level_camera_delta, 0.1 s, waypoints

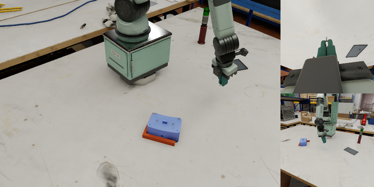R 361 697 899, 21 96 21, -53 -7 85, 6. Camera 816, 0 65 76, 100 0 0

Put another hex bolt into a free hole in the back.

R431491417517491462498
